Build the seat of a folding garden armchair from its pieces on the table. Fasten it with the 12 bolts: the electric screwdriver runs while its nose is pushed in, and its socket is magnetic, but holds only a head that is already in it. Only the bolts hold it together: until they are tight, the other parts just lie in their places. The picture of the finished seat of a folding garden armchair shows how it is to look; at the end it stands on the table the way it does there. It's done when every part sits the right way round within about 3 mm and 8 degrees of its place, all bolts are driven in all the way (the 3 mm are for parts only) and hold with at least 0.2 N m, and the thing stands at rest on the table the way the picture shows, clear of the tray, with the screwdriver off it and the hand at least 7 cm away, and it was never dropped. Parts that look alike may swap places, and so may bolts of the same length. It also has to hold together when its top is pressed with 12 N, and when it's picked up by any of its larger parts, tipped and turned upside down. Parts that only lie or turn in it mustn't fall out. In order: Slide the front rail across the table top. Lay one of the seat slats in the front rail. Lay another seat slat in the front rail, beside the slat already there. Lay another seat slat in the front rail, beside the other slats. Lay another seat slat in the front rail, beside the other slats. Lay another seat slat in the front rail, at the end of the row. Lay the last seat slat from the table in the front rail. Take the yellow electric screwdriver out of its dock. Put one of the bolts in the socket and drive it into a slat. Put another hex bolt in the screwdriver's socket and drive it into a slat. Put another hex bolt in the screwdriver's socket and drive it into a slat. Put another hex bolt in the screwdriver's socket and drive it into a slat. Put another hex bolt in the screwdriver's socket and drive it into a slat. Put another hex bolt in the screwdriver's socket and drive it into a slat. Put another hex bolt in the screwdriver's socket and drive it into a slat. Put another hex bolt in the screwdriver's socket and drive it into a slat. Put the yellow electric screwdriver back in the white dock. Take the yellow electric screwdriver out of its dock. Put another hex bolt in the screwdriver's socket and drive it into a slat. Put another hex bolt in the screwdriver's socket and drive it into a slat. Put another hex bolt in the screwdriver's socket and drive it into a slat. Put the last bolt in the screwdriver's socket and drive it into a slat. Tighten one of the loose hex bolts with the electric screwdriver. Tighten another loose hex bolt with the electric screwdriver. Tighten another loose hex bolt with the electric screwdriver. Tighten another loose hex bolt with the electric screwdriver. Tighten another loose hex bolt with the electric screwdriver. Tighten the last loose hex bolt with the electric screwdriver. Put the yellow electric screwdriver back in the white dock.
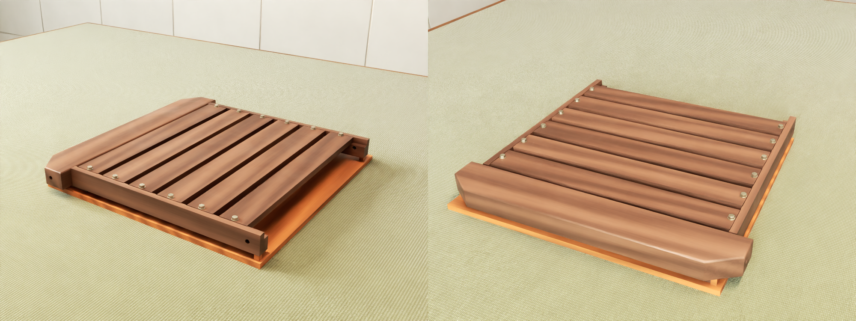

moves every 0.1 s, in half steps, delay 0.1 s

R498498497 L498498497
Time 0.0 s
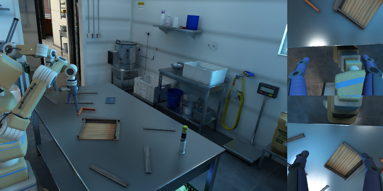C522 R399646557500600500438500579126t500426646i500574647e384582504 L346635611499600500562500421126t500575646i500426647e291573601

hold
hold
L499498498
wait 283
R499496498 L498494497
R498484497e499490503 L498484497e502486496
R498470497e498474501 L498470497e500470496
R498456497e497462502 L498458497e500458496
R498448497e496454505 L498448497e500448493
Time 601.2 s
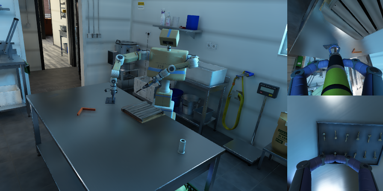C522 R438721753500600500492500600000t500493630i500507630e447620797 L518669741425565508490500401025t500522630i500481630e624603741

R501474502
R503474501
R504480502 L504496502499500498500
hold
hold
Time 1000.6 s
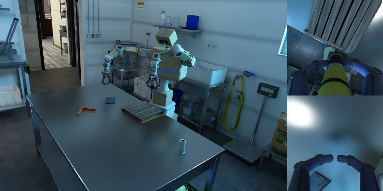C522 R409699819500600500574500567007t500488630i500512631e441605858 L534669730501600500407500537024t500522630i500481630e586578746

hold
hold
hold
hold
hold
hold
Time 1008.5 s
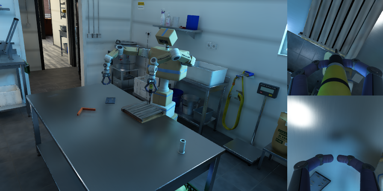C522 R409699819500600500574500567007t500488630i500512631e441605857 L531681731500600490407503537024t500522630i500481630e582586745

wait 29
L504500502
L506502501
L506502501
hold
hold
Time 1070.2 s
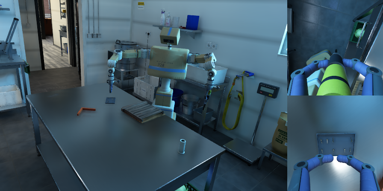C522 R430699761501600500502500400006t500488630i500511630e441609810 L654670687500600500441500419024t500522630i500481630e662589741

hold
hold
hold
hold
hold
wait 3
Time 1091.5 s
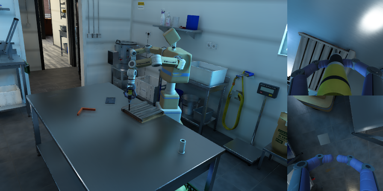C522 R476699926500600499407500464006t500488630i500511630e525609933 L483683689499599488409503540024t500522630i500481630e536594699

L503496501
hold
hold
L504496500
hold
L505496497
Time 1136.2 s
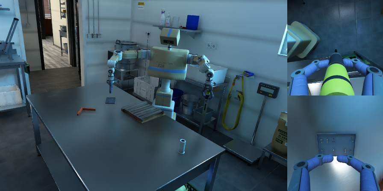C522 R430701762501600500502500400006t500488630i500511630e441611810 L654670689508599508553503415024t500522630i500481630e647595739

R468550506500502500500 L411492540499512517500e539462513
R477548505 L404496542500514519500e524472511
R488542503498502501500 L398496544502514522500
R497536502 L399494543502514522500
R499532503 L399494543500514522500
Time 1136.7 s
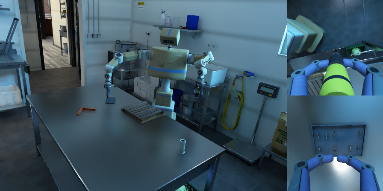C522 R423713763502600501500501400006t500488630i500511630e444618805 L630669698494600508542509410024t500522630i500481629e657587742

R501528502 L401494542500514522500
R502520503 L401496542500514522500
R502510503 L401498542500514522500e484510494
L402498539498514520500
L403498538498514520500
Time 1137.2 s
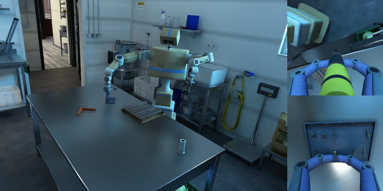C522 R422720763501600500500500400006t500488630i500511630e446622803 L603669709478597508528515405024t500522630i500482629e657588741

L402500539497514521500
L401500542497514521500
L400500544495514522500
L400500547495512522500
L401498546494512520500
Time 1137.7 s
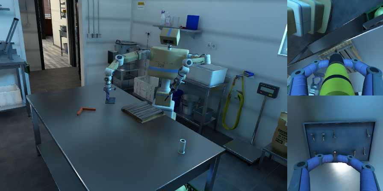C522 R422720763501600500500500400006t500488630i500511630e446622803 L576669719462592509513515402024t500522630i500482629e651593739

L402498543494512520500
L403498541494512520500e448518497
L402500539494512520500
L400500540491512520500
L404500540491512520500
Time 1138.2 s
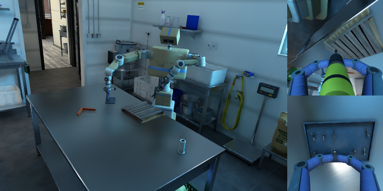C522 R422720763501600500500500400006t500488630i500511630e446622803 L549669730447584510499511401023t500522630i500482629e639598738

L402496539492512521500
L408496535491510520500
L416496532492508517500
L438496525494506513500
L461498517495504510500
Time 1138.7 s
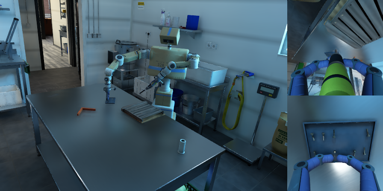C522 R422720763501600500500500400006t500488630i500511630e446622803 L526669739436576510489504401023t500522630i500482629e624605741

L484498508
hold
Li500529478
hold
hold
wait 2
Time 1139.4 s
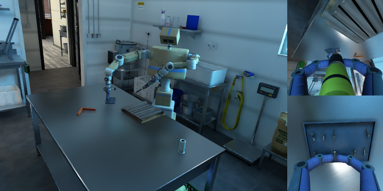C522 R422720763501600500500500400006t500488630i500511630e446622803 L518669741432573510487501401023t500522630i500482629e621607742

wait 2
R505500504
R505502504
R505502504
R503502505
hold
Rt500505500i500495500
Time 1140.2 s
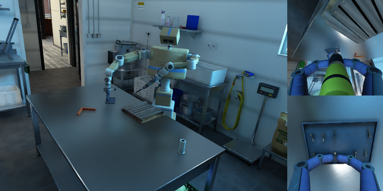C522 R422722763501600500500500400006t500488630i500511630e447623803 L518669741432573510487501401023t500522630i500482629e621607742

R505500504
hold
R504498502t500503501i500496501
Rt500499500i500499500
Rt500501499i500496498
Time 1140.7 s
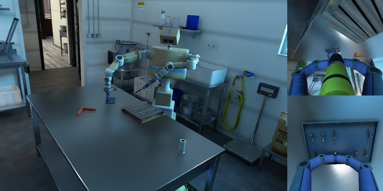C522 R422722763501600500500500400000t500493630i500507630e447623803 L518669741432573510487501401023t500522630i500482629e620607742

Rt500501498
R503498505t500503499i500496498
hold
Re510522494
R503496505
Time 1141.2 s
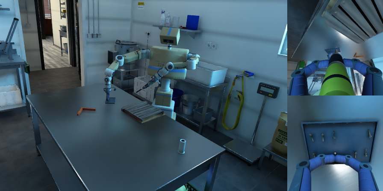C522 R422722763501600500500500400000t500493630i500506630e447623803 L518669741432573510487501401023t500522630i500482629e620607742

R504492507
R505488504
R505480504
R505474504i500495497
R503474505
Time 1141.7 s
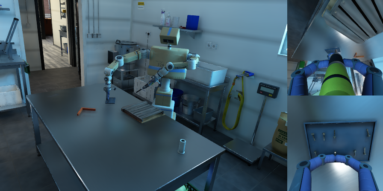C522 R422720763501600500500500400000t500493630i500507630e446624804 L518669741432573510487501401023t500522630i500482629e621607742

R502478503
R504486502
hold
hold
hold
hold
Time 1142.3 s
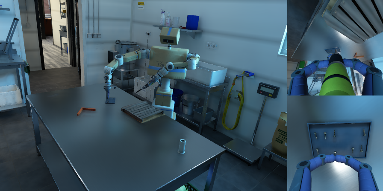C522 R422717763501600500500500400000t500493630i500506630e445622805 L518669741432573510487501401023t500522630i500482629e621607742

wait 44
R507490503
R518474498500500493500
R532458494499502487500
R546448490497504481500
R555446489498504478500
R565454487498504475500e503478486
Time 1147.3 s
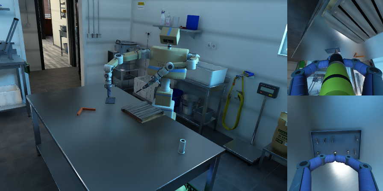C522 R428710761509600499499499400000t500493630i500506630e444619806 L518669741432573510487501401023t500522630i500482629e621607742

R573466484498504475500
R578478481499504477500e506486484
R580488480499504477500
R578490481499504477500
R579490486499504477500
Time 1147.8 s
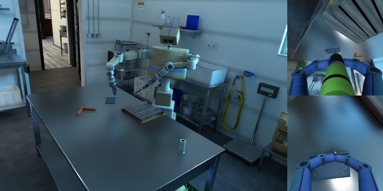C522 R446703755530595497495498400000t500493630i500506630e444615805 L518669741432573510487501401023t500522630i500482629e621607742

R579488486499504477500
R576488485499504477500
R577490484498504475500
R578492481498504475500
R577490479499504477500
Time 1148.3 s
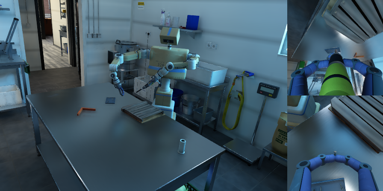C522 R464701751547588495491499400000t500493630i500506630e446618803 L518669741432573510487501401023t500522630i500482629e621607742

R573490480499502479500 L499498503502500499500i500529479
R559490484498502482500 L483504504506494498500
R544494491499502487500e510506486 L468514506508490497500
R524494497500502493500 L465518508508490497500
L475516506
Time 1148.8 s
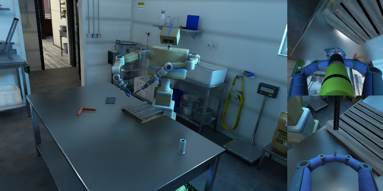C522 R483699745563578493488500401000t500493630i500506630e448622800 L514671742433573510490505401023t500522630i500482629e616608744

L489508505
R504496502499500498500
hold
hold
L503496501
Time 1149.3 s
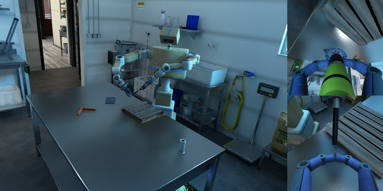C522 R483699744564576492488500401000t500493630i500506630e448622800 L511674742433573510492507401023t500522630i500482629e612610746

hold
hold
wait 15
L502496503500498500500
L499500503502498499500
L497502502504496500500t500480488
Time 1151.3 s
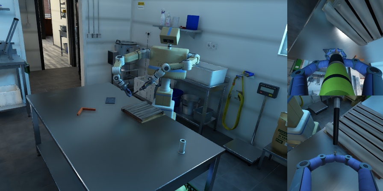C522 R483699744564576492488500401000t500493630i500506630e448622800 L510674742433573510493507400023t500522630i500482629e612610746

L495504503504496500500
L495504503504496500500
L498504504503496498500
L499502503
L499498503502498499500
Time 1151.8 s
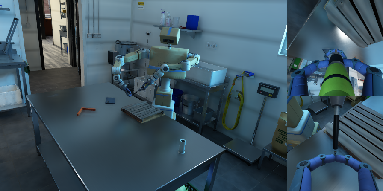C522 R483699744564576492488500401000t500493630i500506630e448622800 L509676742433574510496511401023t500522630i500482629e609611747

hold
hold
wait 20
L502498503
L499500503
L498500504
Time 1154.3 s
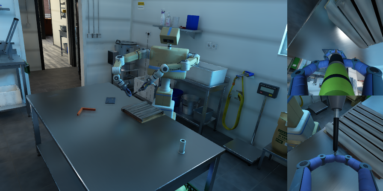C522 R483699744564576492488500401000t500493630i500506630e448622800 L508677742434574511497512401023t500522630i500482629e608611748

hold
hold
L504496502
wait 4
L505496504
hold
L503496505
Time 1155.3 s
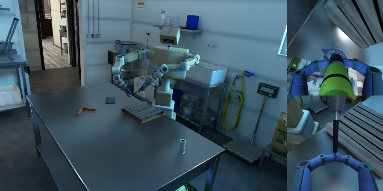C522 R483699744564576492488500401000t500493630i500506630e448622800 L507677743434574510497512401023t500522630i500482629e607612749

hold
L504494502
L504494500
L504496500
hold
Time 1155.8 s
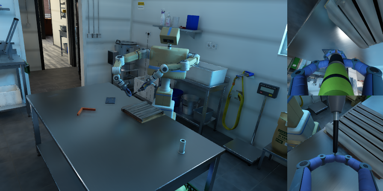C522 R483699744564576492488500401000t500493630i500506630e448622800 L507677743434574510497512401023t500522630i500482629e607612749

L505496504
hold
L502494503
L501494502503498501500
L503494501509492499500
L504496502
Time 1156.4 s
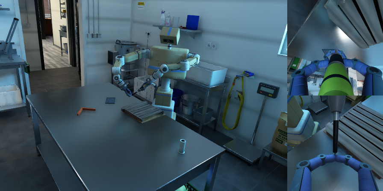C522 R483699744564577492488500401000t500493630i500506630e448622800 L507677743434574510497512401023t500522630i500482630e607612749

L505498504489510502500
L502498503481516503500
L502496503496504500500
L502496503511490498500
L504496502507494500500
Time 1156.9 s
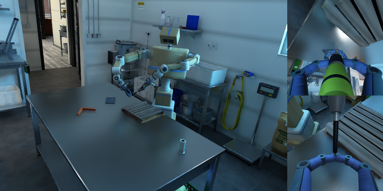C522 R483699744564577492488500401000t500493630i500506630e448622800 L507677743433574510494508400023t500522630i500482629e607612749

hold
L504496502497502499500
L504496502
hold
hold
